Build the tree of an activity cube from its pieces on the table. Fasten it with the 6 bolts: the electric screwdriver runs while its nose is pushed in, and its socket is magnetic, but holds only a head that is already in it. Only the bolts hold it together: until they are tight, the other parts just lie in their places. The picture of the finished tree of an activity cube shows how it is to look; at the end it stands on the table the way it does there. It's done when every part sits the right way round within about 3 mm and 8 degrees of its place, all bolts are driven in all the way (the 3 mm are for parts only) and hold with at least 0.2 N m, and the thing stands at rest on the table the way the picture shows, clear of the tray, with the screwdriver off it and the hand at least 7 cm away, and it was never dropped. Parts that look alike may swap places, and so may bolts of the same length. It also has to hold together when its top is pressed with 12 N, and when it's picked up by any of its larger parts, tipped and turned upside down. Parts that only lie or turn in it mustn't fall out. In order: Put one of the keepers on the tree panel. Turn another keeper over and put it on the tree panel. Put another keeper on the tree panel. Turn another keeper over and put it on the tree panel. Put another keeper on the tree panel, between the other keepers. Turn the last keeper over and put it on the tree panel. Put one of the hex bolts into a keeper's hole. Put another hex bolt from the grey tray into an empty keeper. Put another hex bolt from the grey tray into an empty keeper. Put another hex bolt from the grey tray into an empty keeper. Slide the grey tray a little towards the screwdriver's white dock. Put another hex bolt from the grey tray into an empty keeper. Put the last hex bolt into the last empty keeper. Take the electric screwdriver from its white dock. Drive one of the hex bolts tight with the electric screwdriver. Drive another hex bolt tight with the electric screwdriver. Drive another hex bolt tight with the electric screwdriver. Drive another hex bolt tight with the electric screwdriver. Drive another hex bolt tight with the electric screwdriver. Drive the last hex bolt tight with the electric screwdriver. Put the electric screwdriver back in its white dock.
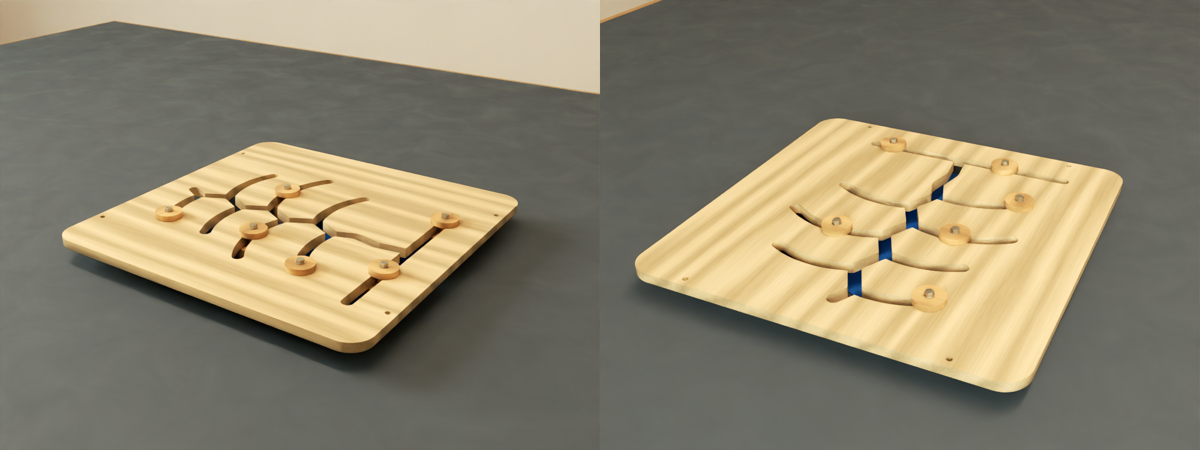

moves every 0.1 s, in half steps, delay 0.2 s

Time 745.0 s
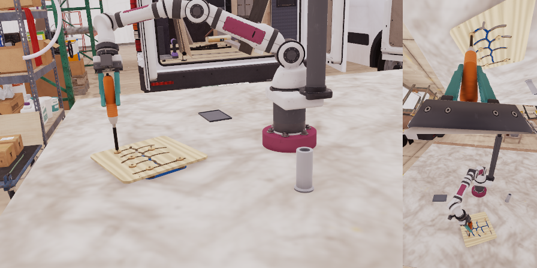C518 R430567535505591459599500511031

R500508500
hold
R500508500
R498508499
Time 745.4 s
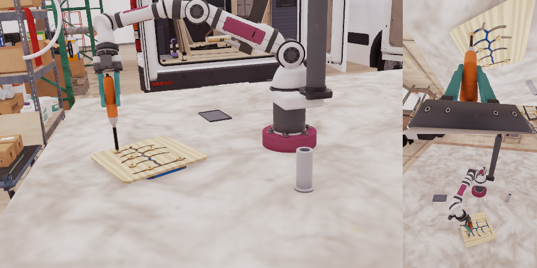C518 R430567535505591460599499511031

hold
R498508499
hold
R497508500
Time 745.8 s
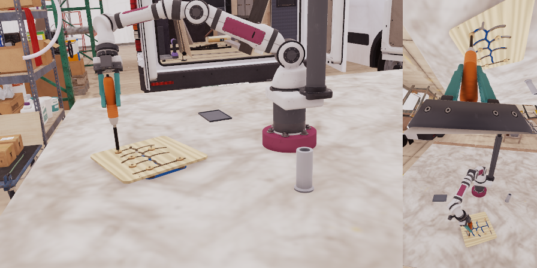C518 R431567535505591459599499511031

hold
hold
R497510500
hold
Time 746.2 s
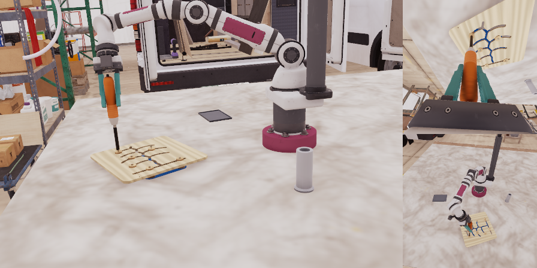C518 R431567535505591459599499511031

hold
R497508500
hold
hold
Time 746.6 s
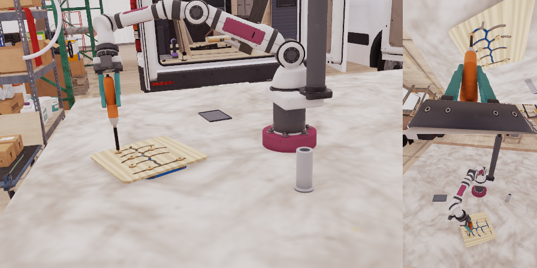C518 R431567535506591459599499511031

R497510500
hold
hold
hold
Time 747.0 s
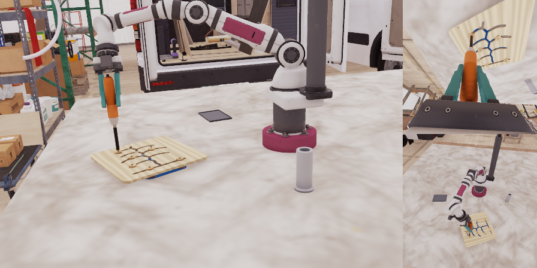C518 R431567535506591459599499511031

R497508500
hold
hold
hold
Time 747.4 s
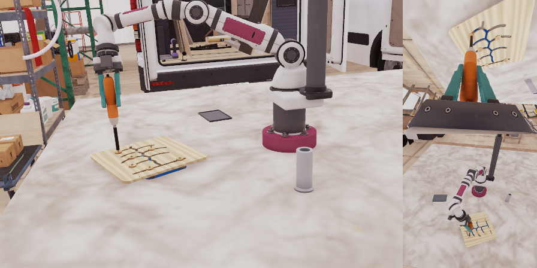C518 R431567535505591458599499511031

R497510500
hold
hold
hold
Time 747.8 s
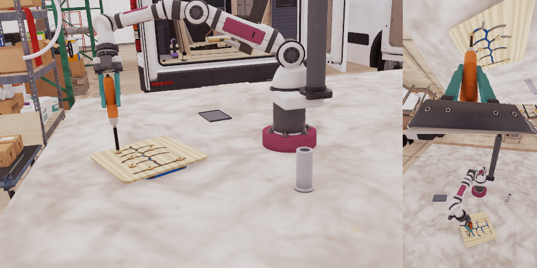C518 R431567535506591459599499511031

hold
hold
hold
hold
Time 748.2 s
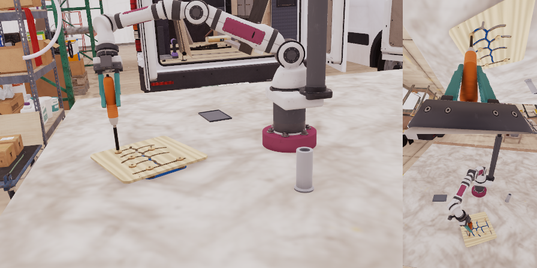C518 R431567535506591458599499511031

hold
hold
hold
hold
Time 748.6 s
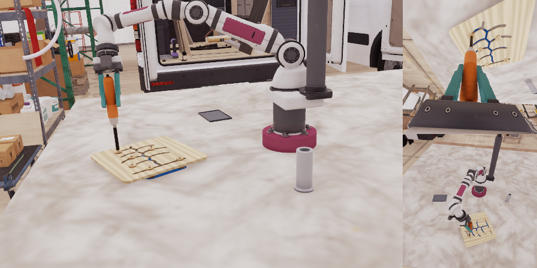C518 R431567535506591458599499511031

R497506500
R498496499
R498492499
R500494500
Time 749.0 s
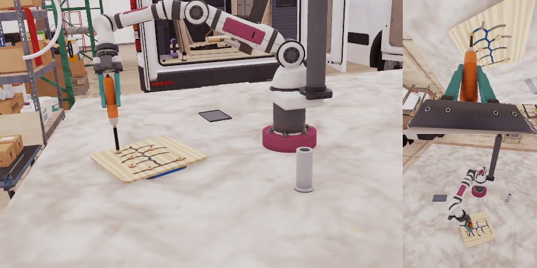C518 R430567535505591459599499511031

R500494500
hold
hold
hold
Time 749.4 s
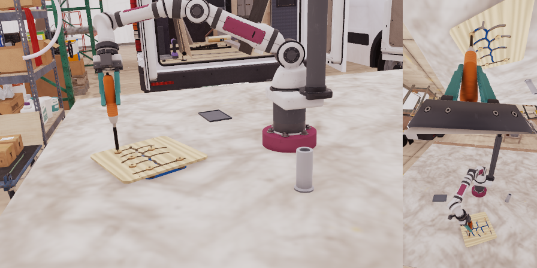C518 R430566535505591459599500511031

hold
hold
hold
hold
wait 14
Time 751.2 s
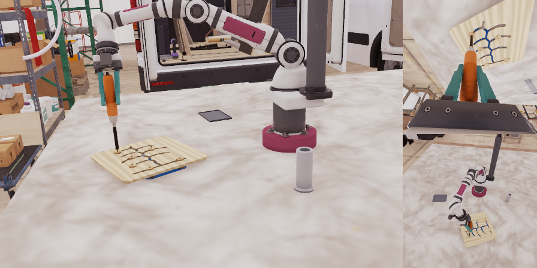C518 R430566535505591459599500511031

hold
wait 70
R499498502
hold
hold
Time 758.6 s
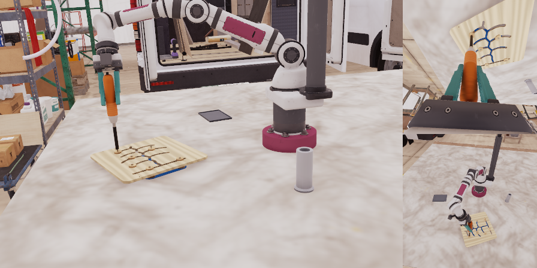C518 R430566535505591459599500511031

R500500500
R500502500
R500502500
hold
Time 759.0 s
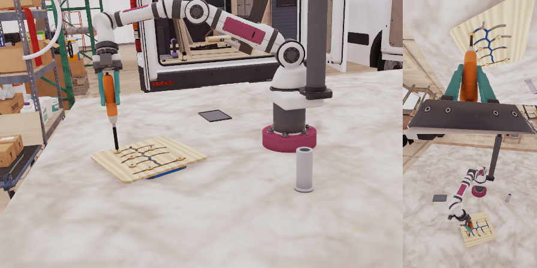C518 R430566535505591459599500511031

R499500502
hold
hold
hold
